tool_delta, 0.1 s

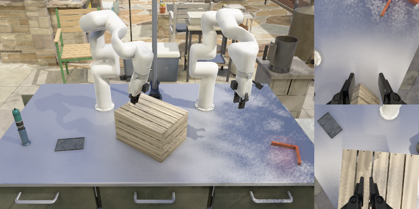R -113 721 1198, -23 96 15, 53 0 85, 11. L 419 727 1183, 0 100 0, 18 0 -98, 50. Camera 976, 0 53 85, 100 0 0

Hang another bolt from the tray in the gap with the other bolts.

R537468498503498486500 L500500500
